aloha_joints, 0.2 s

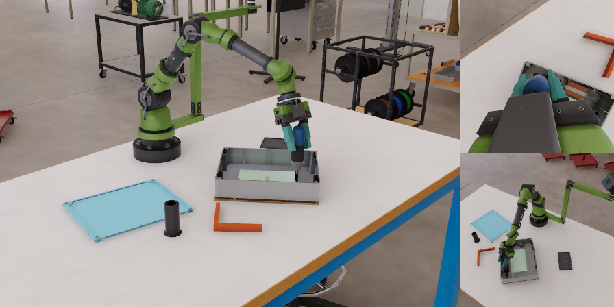R joints -9 33 7 81 -40 53 35, 570 81 174, 45 -15 -88, -33 -94 -1, 42. Camera 1523 -1155 803, -65 65 -39, 71 71 0
[-0.151, 0.571, 0.123, 1.408, -0.701, 0.922, 0.605, 0.44]

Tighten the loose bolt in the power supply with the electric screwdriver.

[-0.154, 0.577, 0.124, 1.395, -0.701, 0.938, 0.597, 0.34]
